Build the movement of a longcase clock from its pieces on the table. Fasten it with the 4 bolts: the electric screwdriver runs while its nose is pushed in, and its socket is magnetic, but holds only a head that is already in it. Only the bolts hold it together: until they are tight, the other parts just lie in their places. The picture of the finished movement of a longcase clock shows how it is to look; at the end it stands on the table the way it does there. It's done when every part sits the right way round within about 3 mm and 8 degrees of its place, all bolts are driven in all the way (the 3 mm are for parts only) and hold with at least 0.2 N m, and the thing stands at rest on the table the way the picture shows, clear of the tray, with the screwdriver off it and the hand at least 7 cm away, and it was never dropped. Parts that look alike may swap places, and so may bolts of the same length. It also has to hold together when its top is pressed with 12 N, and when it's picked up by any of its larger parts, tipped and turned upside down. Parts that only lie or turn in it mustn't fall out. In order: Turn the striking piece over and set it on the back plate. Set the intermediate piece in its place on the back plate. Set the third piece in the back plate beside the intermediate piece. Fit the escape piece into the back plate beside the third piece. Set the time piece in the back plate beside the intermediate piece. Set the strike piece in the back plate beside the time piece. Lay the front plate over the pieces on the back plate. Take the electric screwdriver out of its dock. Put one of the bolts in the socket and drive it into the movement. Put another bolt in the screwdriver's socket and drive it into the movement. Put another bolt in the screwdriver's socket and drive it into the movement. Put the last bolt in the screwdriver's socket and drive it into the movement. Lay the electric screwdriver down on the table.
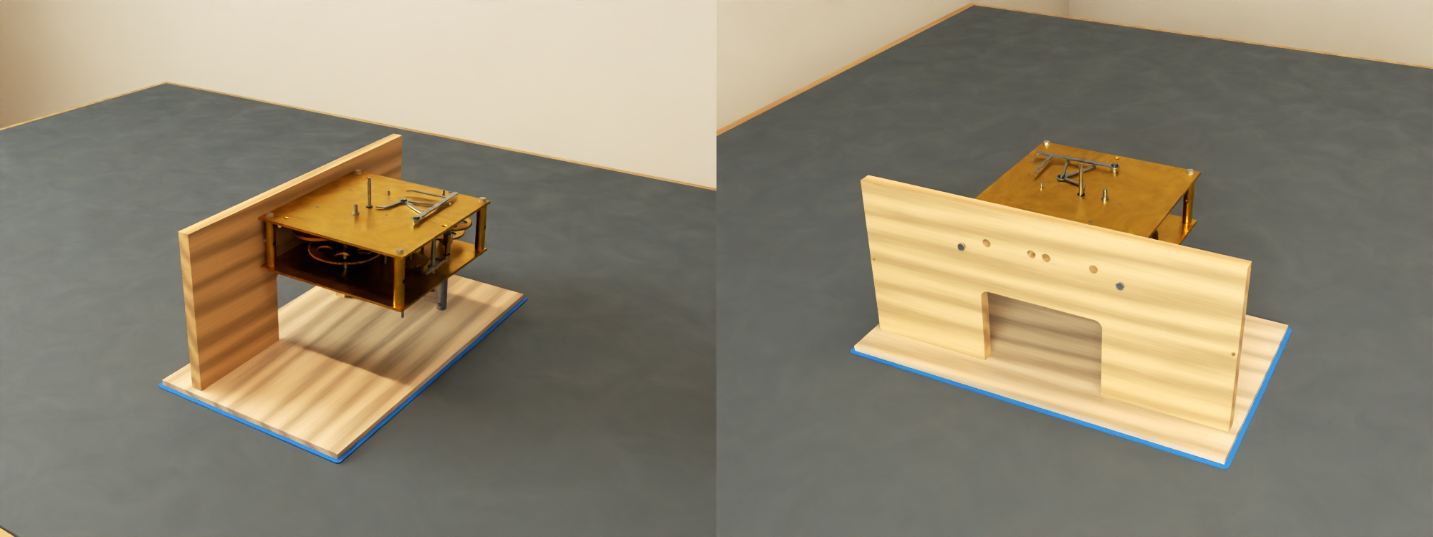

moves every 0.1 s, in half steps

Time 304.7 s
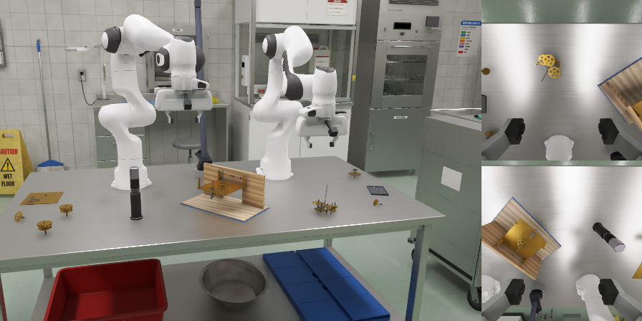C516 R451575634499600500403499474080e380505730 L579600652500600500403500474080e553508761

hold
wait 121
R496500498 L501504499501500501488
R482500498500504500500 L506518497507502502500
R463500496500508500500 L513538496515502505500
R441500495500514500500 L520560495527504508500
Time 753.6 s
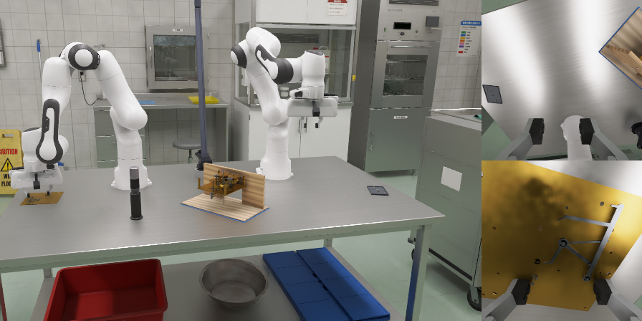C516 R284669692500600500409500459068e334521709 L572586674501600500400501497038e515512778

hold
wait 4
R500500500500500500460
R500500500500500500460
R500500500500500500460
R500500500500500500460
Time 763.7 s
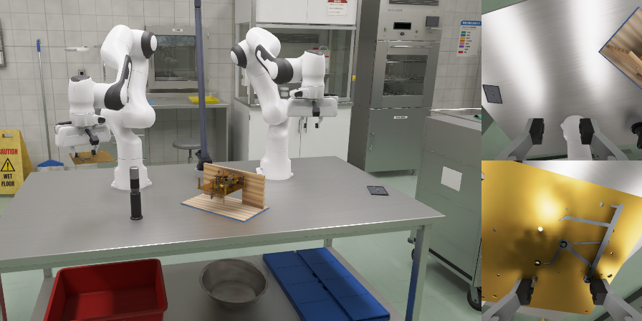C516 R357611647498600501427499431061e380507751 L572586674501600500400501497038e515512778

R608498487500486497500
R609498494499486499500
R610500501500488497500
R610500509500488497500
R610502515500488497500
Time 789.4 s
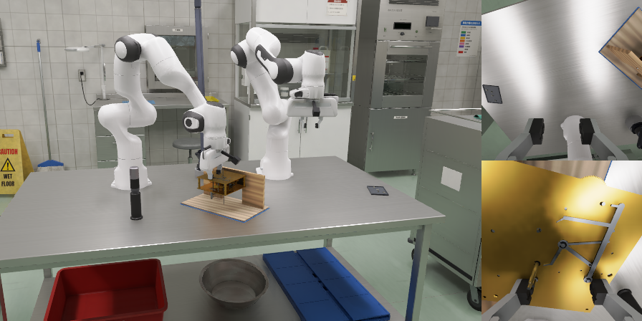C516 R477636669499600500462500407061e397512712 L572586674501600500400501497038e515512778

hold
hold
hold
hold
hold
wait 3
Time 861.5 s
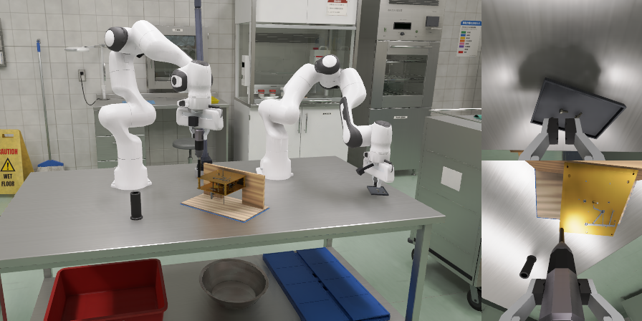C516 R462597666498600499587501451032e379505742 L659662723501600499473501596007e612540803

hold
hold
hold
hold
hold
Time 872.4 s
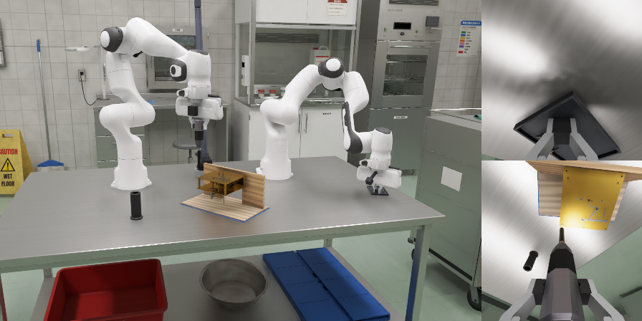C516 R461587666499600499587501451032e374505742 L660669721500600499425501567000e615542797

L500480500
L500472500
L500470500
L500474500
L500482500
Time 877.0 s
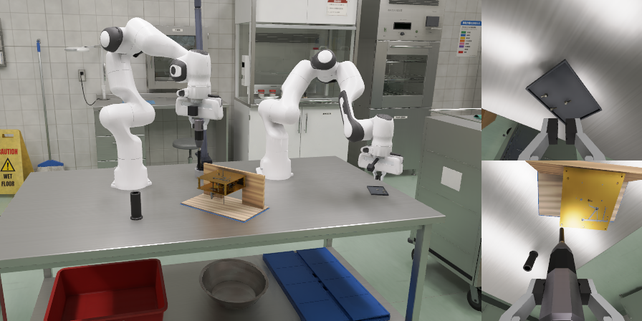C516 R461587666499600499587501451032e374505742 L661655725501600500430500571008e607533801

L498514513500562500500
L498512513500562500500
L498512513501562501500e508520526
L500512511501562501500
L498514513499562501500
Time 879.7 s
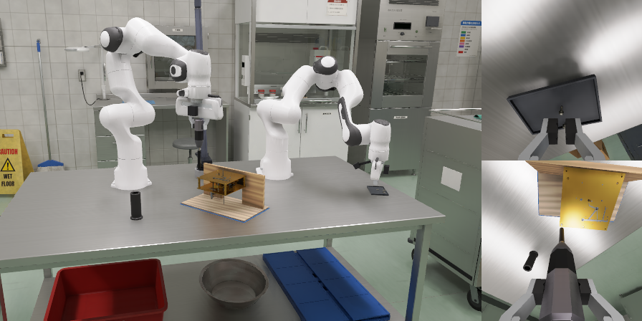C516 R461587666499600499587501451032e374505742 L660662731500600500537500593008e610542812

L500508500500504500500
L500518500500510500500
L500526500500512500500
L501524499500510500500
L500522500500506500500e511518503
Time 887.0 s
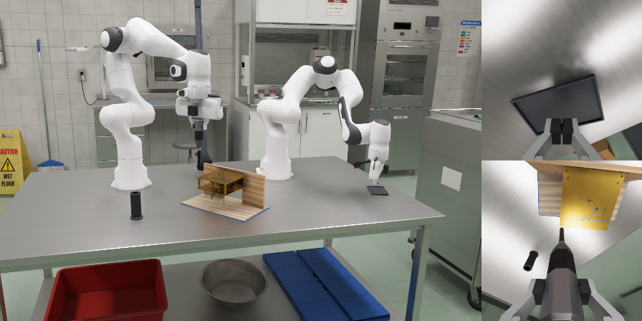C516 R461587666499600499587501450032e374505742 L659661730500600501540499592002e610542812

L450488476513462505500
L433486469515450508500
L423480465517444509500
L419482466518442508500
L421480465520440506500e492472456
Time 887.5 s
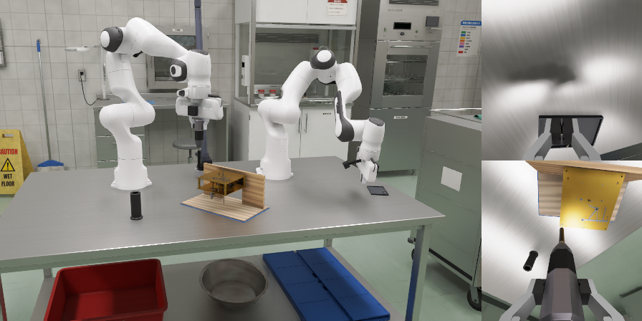C516 R462587666499600499587501451032e374505742 L641657723491599513493486599002e607534802

R503498500499500499500 L421480462521440505500
R513492505497500497500 L422478463524442505500
R529484514496500496500 L421476462524442502500
R553478524493500493500 L421476462524442502500e487480454
R574480535492500491500 L421476462525442501500
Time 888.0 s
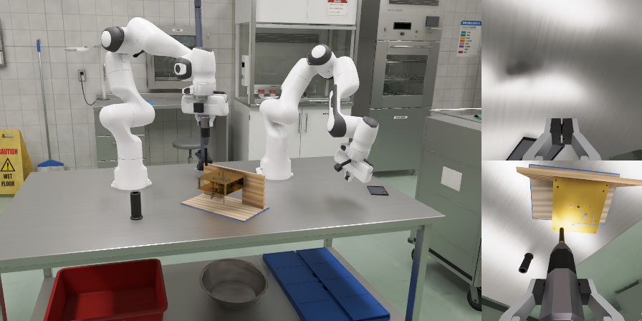C516 R469584669503600495587495450032e374505742 L621651713479594525444467576002e604527789

R588486541490500490500 L422476463528444501500
R595490543488500487500 L423474462528444498500
R598494543488500487500 L423474462531446495500e486488456
R599496544488500487500 L423472462533448494500
R598498543488500487500 L423472462534448493500
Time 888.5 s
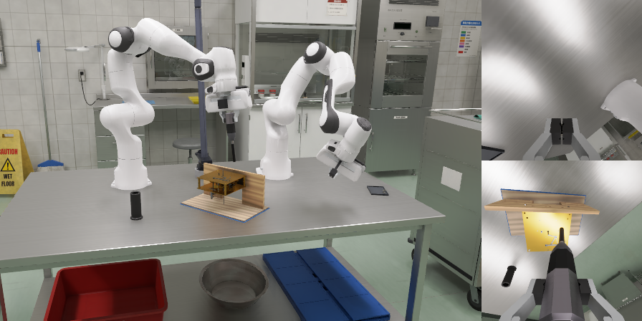C516 R494582680512598485585482451032e381505738 L601645704467587537415456528002e599523777

R597496546486498485500 L424470459534448490500
R597494546486498485500 L424470459537450490500
R597490549488500487500 L425468461537450490500e489500456
R599486547488500487500 L426468462539452489500
R599484547488500487500 L426466459539452486500
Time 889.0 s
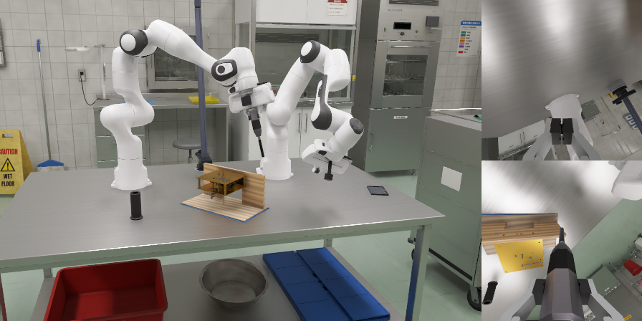C516 R519580692523594474582467454032e392507732 L581637694457577547410466473002e594522764

R596484547488498487500 L426466459542454486500
R595482546488498487500 L428468461542456486500
R586486540488500487500 L430470464542460486500e499514460
R573496528490500490500 L436472464537462487500
R551518510493498493500 L453478473527472491500
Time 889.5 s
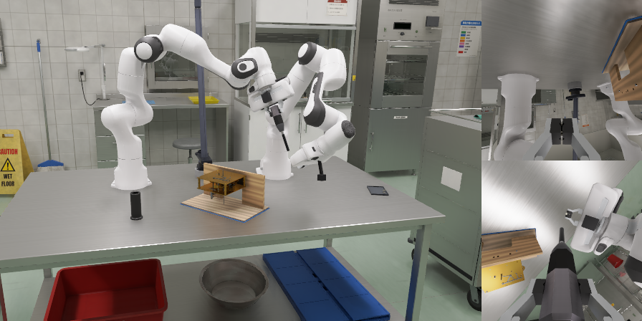C516 R541578702531588466579455457032e406512724 L563629684448566554425495434002e591523754

R531536493 L469486482517482495500
R518540484 L485494492509490497500
R510530485
R504514493
hold
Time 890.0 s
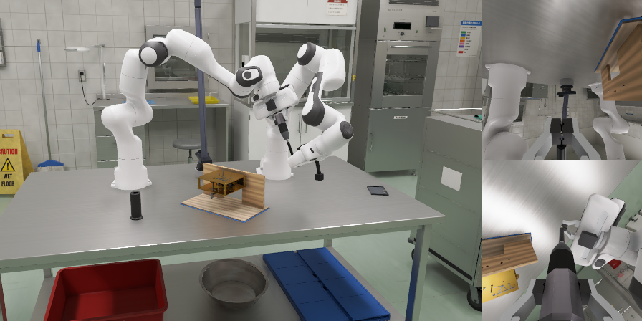C516 R545586699533588465578454458032e412516721 L560627683446564555429500429002e590524751

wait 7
R500498500
hold
hold
hold
hold
R501500499
R501504499
R503506497
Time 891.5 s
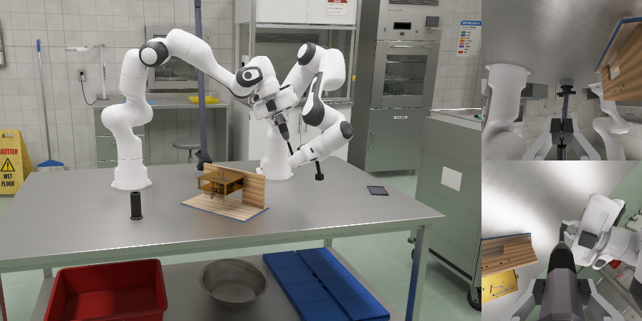C516 R545586699533588465578454458032e412516720 L560627683446564554429500429002e591524751

R503506497
R503506497
R501506499 L501498499
R501504499
hold
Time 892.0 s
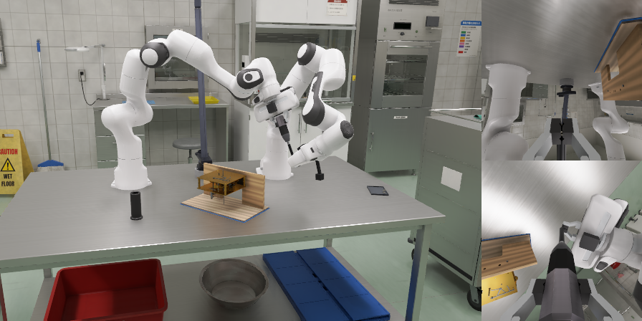C516 R546588698533588465578454458032e413517720 L561627683446564554429500429002e590524751

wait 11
R500500500
hold
R501502499
R501502499
R501502499
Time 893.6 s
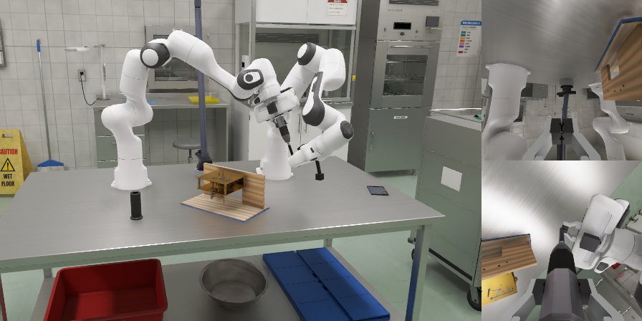C516 R546589698533588465578454458032e414517719 L561627683446564554429500429002e591524751

R501500499
R501500499
R501502499
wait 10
R501502499
R503508497
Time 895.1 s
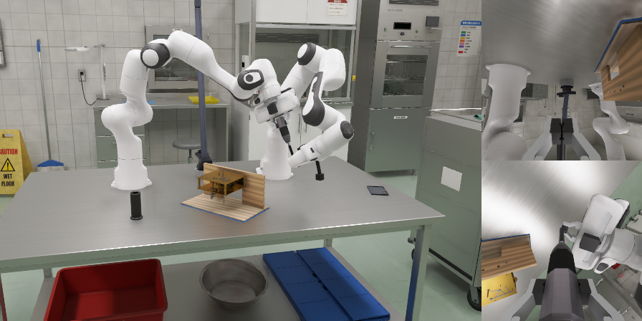C516 R546589698532588465578454458032e414517719 L561627683446564554429500429002e591524751

R504510496
R503512494
hold
hold
R502504496
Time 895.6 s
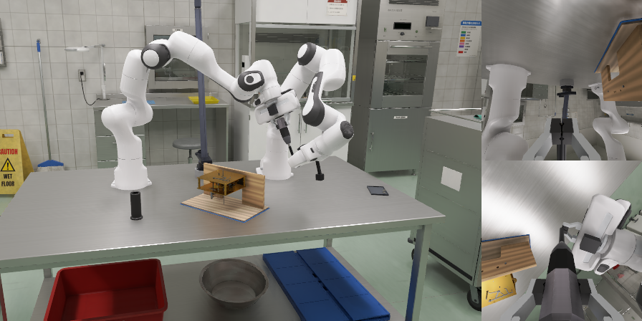C516 R546590697533588465579454458032e415518719 L561628683446564554429500429002e591524751

R503504497
R501502499
R499498501
R497496500
hold
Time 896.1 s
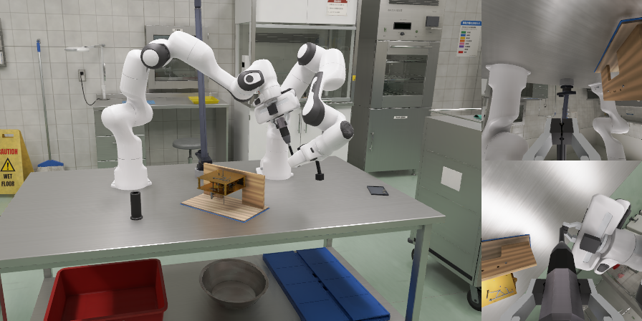C516 R546590697533588465578454458032e414517719 L561627683446564554429500429002e591524751

R500498500
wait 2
L499502501500500500514
L499502501500500500508
L500500500
hold
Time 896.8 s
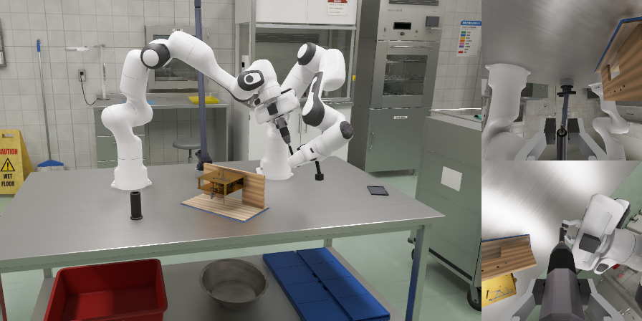C516 R546590697533588465578454458032e414517719 L560627683446564555429500429010e591524751

hold
L506498495
L515492486
L525486474
L534480466
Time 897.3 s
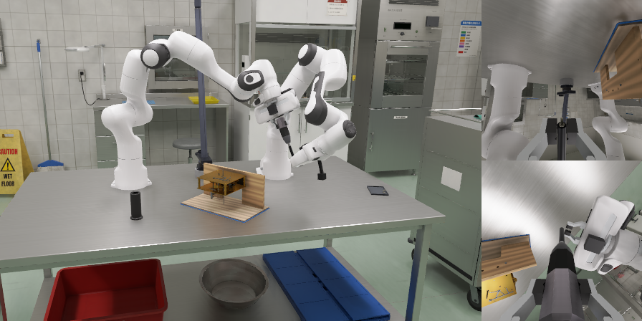C516 R546590697533588465578454458032e414517719 L563626680446564554429500429010e591525750

L534482466
L526486473
L513494485
L506498495
hold
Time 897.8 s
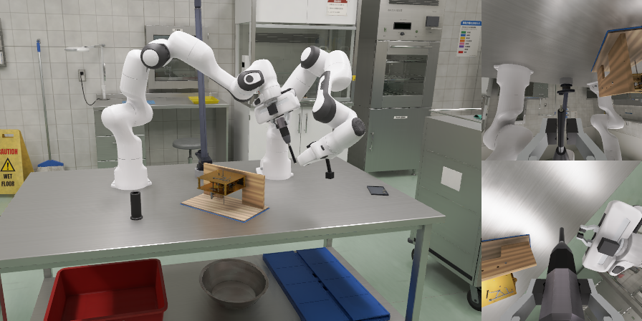C516 R546590697533588465578454458032e414517719 L569623674446564554429500429010e594528748

hold
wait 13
R499498499 L501502501
R488498493503500503500 L511506509494508503500
R474496484507500507500 L526514516484516507500e511500517
R454492472511500512500 L546524528471528510500
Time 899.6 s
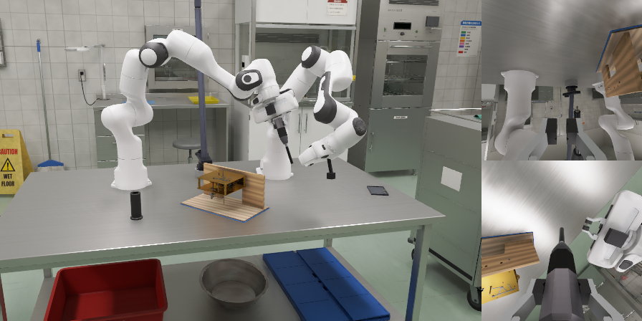C516 R543589695530590468580458457032e413517719 L573625677448566554424493435010e594528749

R438490463515498516500 L564532539463536513500
R422490452519498520500 L573534546457544516500
R415490448520498522500 L579538549457546516500e517490556
R413488448522498523500 L579538549457548516500
R411484449522498523500 L582538549458550514500
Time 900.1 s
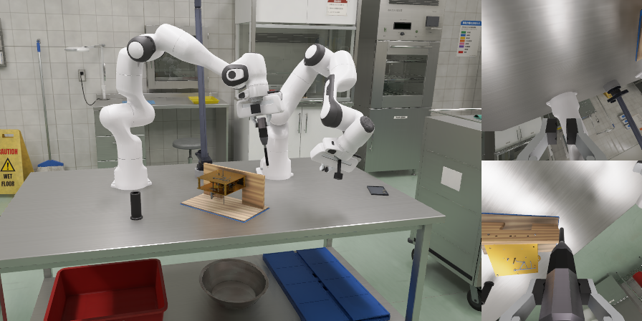C516 R522587683513598485587482454032e403512720 L592634689458578546409463480010e599526761

R414482449520498522500 L582538549459552511500
R421482453519498520500 L582538549460552510500e518502557
R440498465515498516500 L582538547462552509500
R463514478510498510500 L581536545462552509500
R483526491 L581534545463554507500
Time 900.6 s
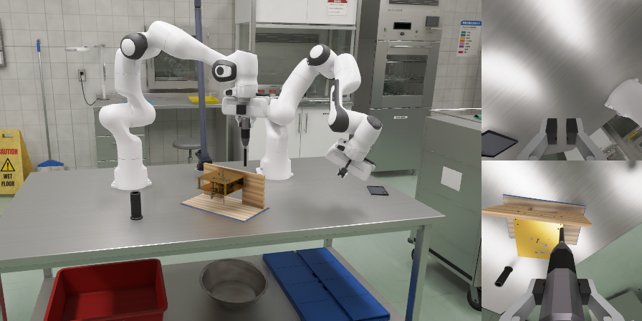C516 R507587674500600498589499454032e398510721 L613644701469589533418457538010e603527776

R496526496 L583534548467556506500e521516557
R500516500 L583532545469558502500
R500504500501500501500 L585532547470560500500
L583528545472560499500
L585528547473560498500e517526556
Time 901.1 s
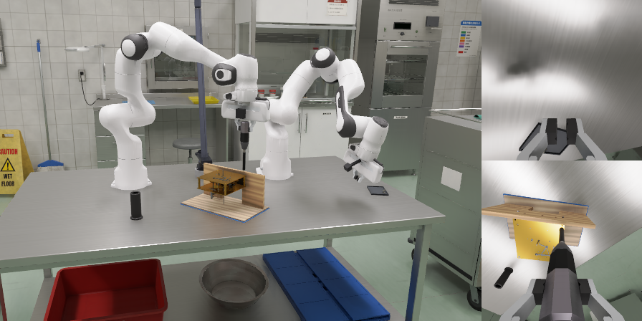C516 R506590674499600499589501454032e399510719 L635652713482596521454472584010e608531790

L586528545475562496500
L586530545476562495500
L585526544478562494500
L585524544479560492500e511536553
L582522541481558491500
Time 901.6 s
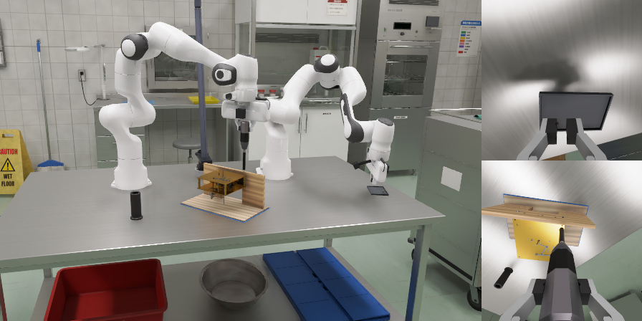C516 R506590674499600499589500454032e399510719 L657659724494600508507493599010e611540804

L575522539483554491500
L558516530488542493500
L539512518492528494500
L521506508496514496500
hold
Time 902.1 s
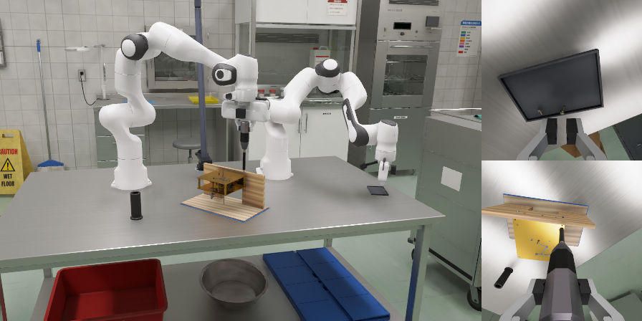C516 R506590674499600499589501454032e399510719 L668662729500600500536500593010e613546811

hold
hold
hold
L500500500
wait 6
R500500500
R501502499
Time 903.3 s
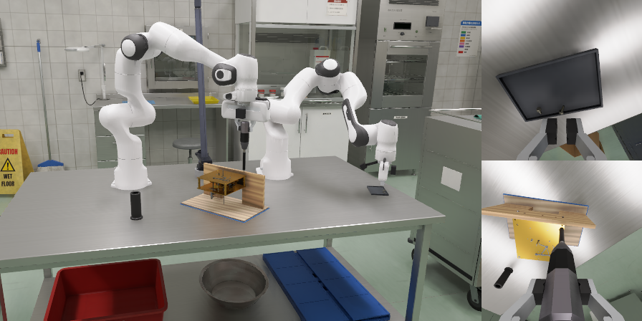C516 R506590674499600499589501454032e399510719 L668662730500600500535500594010e613546811

R501506499
R503506500
R501506501
R501506501
R500508500
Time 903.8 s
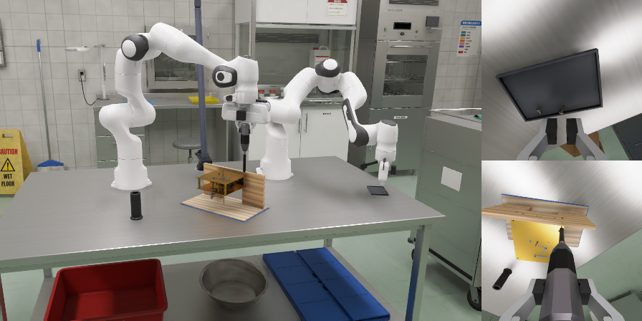C516 R507592674499600499589501454032e399511719 L668662730500600500535500594010e613546811

hold
hold
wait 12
R500500500
R501502501
hold
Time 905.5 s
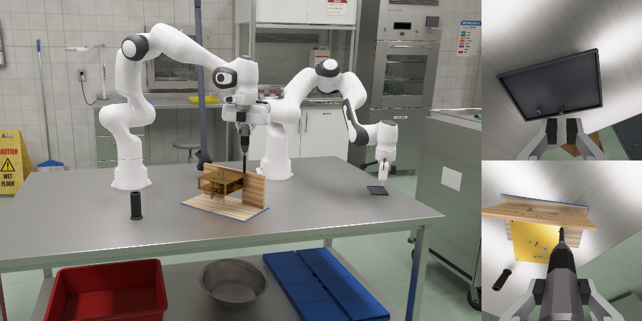C516 R507593674499600499589501454032e400511718 L668662730500600500535500594010e613546811

hold
R500500500
hold
hold
R500500500
hold
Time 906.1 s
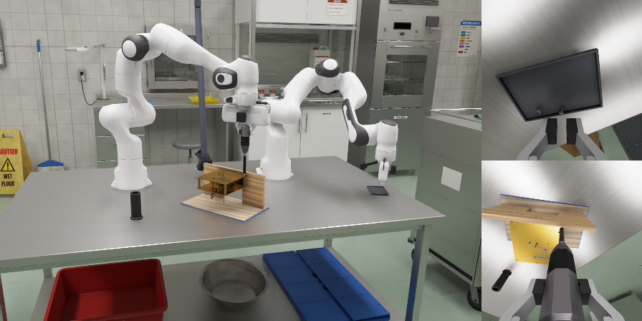C516 R507594674499600499589501454032e400511718 L668662730500600500535500594010e613546811

R500500500
hold
R500500500
hold
R500500500
R500500500
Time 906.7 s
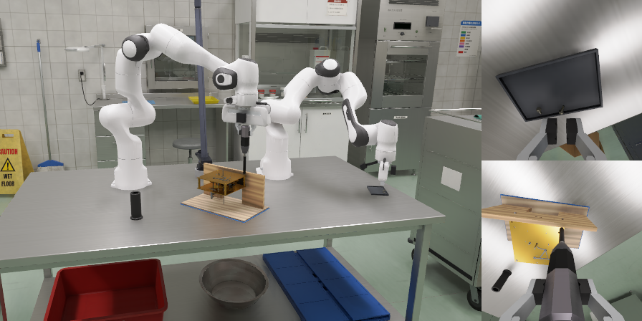C516 R507594674499600499589501454032e400511718 L668662730500600500535500594010e613546811

hold
R500500500
R500500500
hold
hold
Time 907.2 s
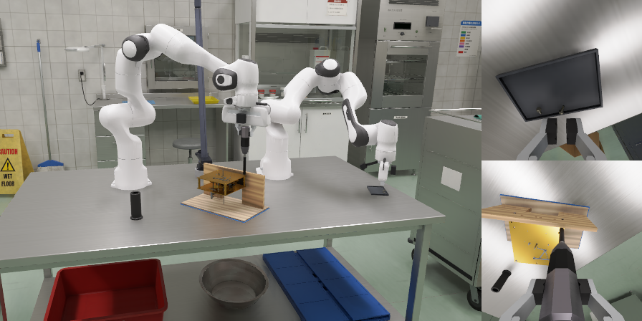C516 R507595674499600499589501454032e400511718 L668662730500600500535500594010e613546811

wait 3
R500502500
R500506500
R500508500
R500508500
hold
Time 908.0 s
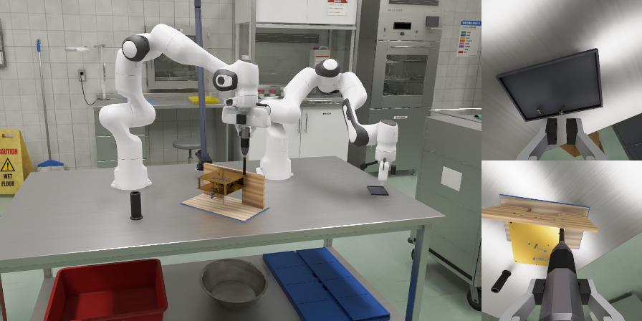C516 R507596674498600499589501454032e400511718 L668662730500600500535500594010e613546811

R500508500
R500508500
R500510500
hold
hold
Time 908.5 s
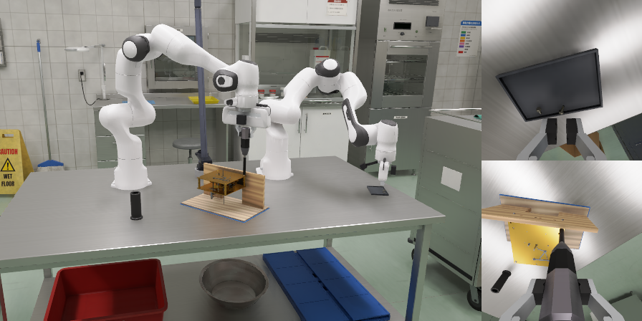C516 R507596674498600499589501454032e401511717 L668662730500600500535500594010e613546811

hold
R500510500
hold
hold
hold
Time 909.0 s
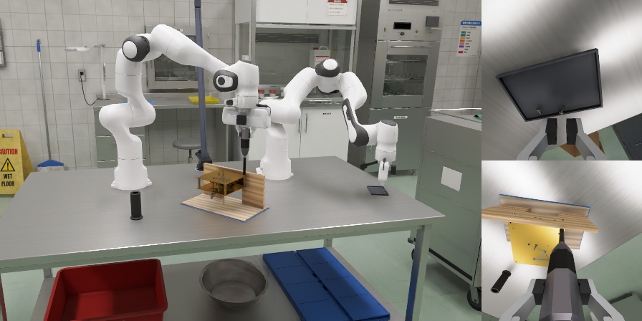C516 R507596674498600499589501454032e401511717 L668662730500600500535500594010e613546811

hold
R499510499
hold
hold
R500510500
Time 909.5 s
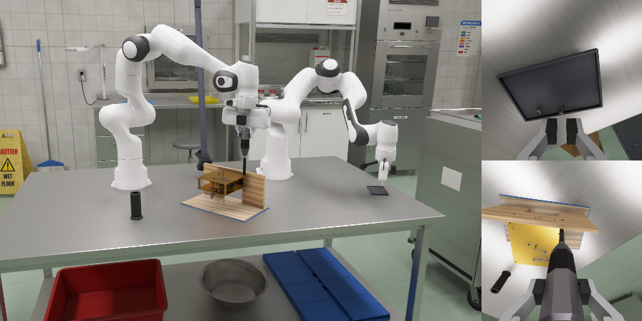C516 R507597674498600499589501454032e401511717 L668662730500600500535500594010e613546811

hold
hold
hold
hold
hold
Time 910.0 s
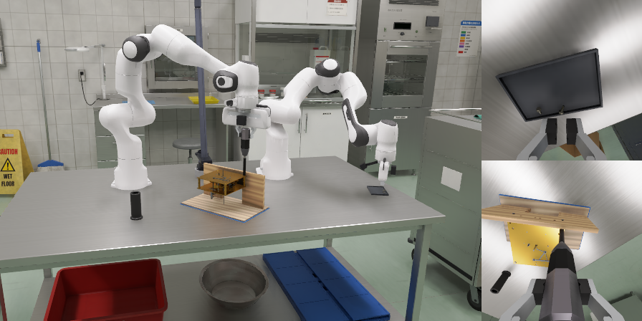C516 R507597674498600499589501454032e401512717 L668662730500600500535500594010e613546811

R499510501
hold
hold
hold
hold
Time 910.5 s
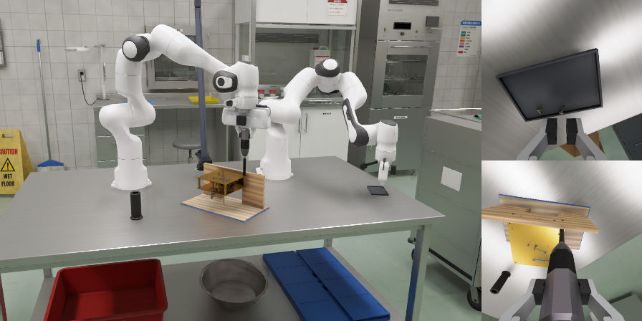C516 R507597674498600499589501454032e401511717 L668662730500600500535500594010e613546811

hold
hold
hold
hold
hold
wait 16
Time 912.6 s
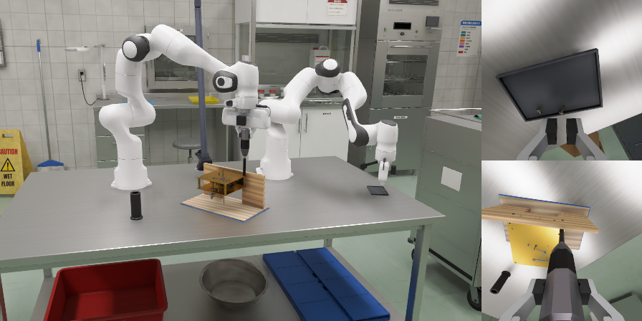C516 R507597674498600499589501454032e401511717 L668662730500600500535500594010e613546811

hold
hold
hold
hold
hold
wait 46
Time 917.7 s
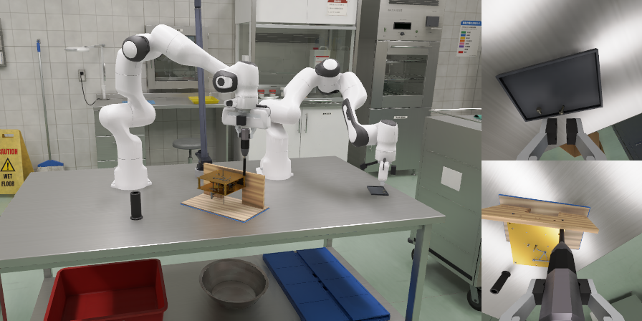C516 R507597674498600499589501454032e401511717 L668662730500600500535500594010e613546811

hold
hold
hold
hold
hold
hold
